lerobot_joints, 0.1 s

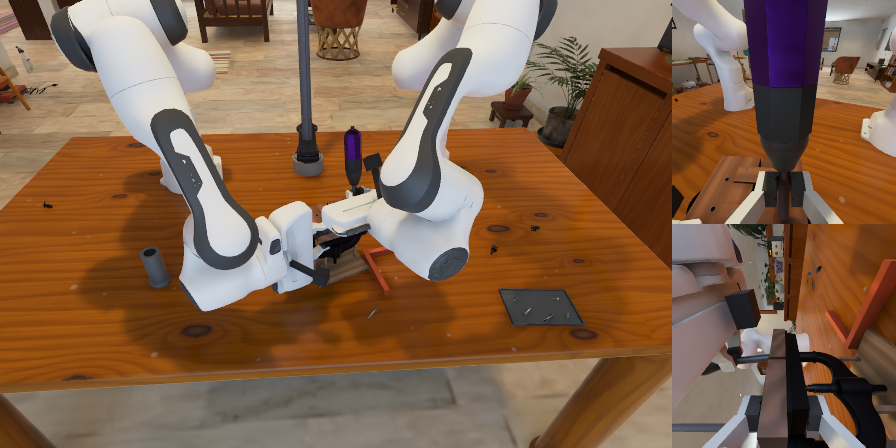R joints 4 46 18 107 72 85 -59, 497 27 133, -52 86 -1, 0 0 -100, 34. L joints -7 39 25 102 34 108 36, 452 99 208, -91 -39 -15, -39 92 2, 11. Camera 1118 3 669, -78 6 -63, 7 100 1
{"right_j1.pos": 4.1, "right_j2.pos": 45.8, "right_j3.pos": 18.3, "right_j4.pos": 107.0, "right_j5.pos": 71.5, "right_j6.pos": 85.2, "right_j7.pos": -59.0, "right_grip.pos": 42, "left_j1.pos": -6.5, "left_j2.pos": 38.7, "left_j3.pos": 24.9, "left_j4.pos": 102.5, "left_j5.pos": 33.8, "left_j6.pos": 107.9, "left_j7.pos": 36.4, "left_grip.pos": 13}

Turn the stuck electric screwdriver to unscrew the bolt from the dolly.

{"right_j1.pos": 4.2, "right_j2.pos": 45.8, "right_j3.pos": 18.4, "right_j4.pos": 107.0, "right_j5.pos": 71.6, "right_j6.pos": 85.1, "right_j7.pos": -59.0, "right_grip.pos": 0, "left_j1.pos": -8.0, "left_j2.pos": 36.2, "left_j3.pos": 24.4, "left_j4.pos": 107.0, "left_j5.pos": 38.3, "left_j6.pos": 104.5, "left_j7.pos": 36.6, "left_grip.pos": 1}
